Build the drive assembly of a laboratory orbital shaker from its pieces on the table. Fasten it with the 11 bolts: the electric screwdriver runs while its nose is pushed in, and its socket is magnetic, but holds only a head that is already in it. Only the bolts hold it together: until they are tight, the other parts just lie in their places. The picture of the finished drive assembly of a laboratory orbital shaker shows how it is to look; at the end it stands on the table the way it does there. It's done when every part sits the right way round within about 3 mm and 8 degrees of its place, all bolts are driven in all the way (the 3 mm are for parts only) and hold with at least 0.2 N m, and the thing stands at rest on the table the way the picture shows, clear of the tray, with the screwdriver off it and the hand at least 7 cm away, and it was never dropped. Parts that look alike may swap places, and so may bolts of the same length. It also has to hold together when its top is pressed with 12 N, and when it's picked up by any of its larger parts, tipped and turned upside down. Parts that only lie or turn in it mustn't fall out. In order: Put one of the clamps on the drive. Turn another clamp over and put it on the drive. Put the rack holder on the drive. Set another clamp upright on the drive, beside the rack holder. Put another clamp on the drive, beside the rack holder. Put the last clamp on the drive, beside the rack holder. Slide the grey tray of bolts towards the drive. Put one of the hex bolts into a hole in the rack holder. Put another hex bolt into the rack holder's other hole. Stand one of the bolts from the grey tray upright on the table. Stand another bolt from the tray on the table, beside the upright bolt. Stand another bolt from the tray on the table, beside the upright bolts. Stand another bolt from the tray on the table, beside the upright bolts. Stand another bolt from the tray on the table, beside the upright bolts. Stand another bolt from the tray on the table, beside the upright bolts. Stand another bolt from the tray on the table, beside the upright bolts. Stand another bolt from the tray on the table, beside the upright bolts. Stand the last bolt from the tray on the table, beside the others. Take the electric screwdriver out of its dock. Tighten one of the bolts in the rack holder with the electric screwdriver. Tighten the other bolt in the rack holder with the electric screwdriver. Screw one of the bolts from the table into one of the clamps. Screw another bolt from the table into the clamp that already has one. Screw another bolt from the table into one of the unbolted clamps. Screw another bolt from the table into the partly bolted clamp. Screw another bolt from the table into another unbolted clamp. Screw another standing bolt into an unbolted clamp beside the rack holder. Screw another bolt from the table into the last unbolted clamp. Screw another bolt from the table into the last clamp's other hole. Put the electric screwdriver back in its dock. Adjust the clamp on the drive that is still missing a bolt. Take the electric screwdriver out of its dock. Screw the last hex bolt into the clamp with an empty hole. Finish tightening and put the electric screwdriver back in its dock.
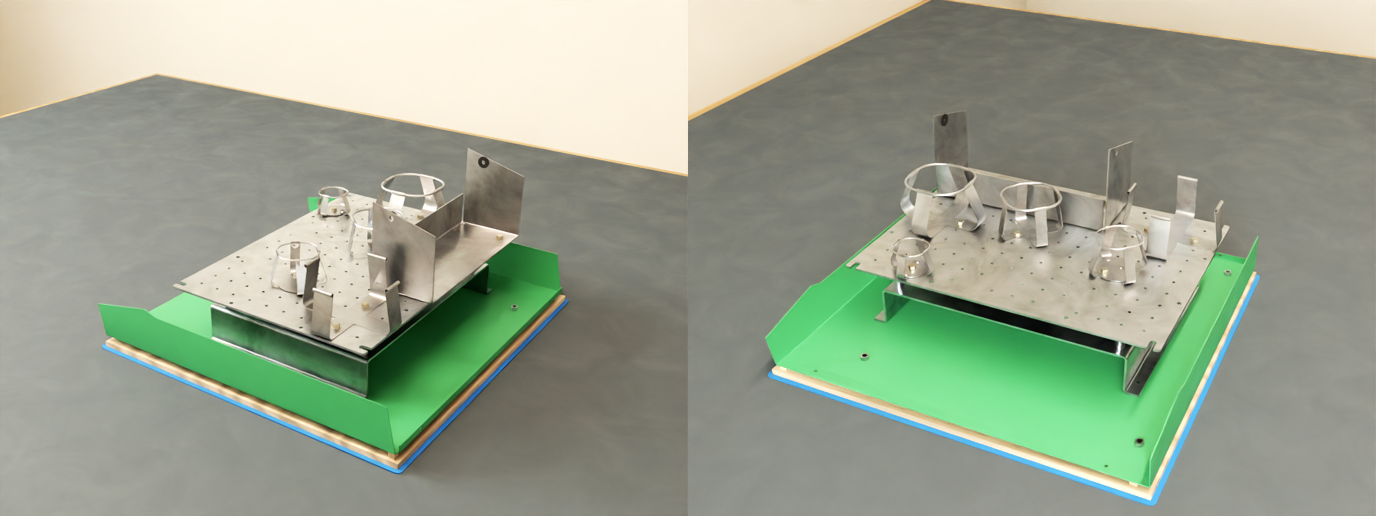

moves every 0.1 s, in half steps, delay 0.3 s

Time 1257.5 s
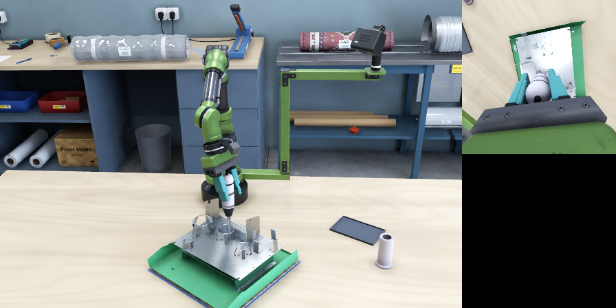C526 R495680543525594477434499425039e487603630

hold
R500506500
hold
hold
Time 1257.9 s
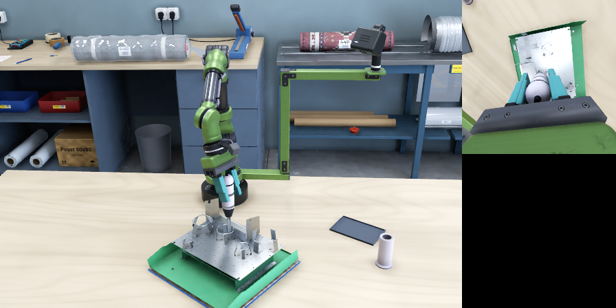C526 R495681543525594477434499425039e487603630

R500506500
hold
R500506500
hold
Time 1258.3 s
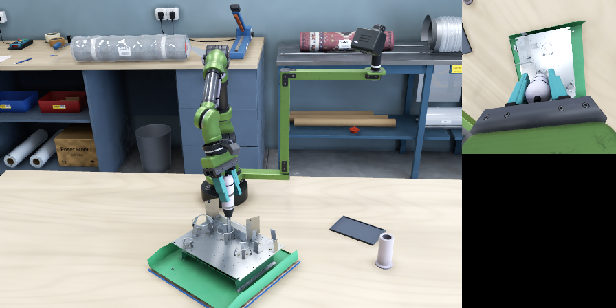C526 R495681543525594477434500425039e487603630

R500508500
hold
hold
hold
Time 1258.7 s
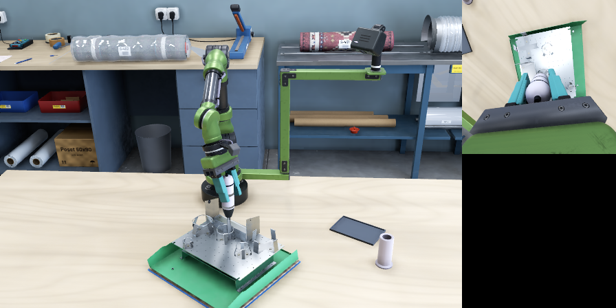C526 R495681543525594477434500425039e487603630

hold
hold
hold
R500506500
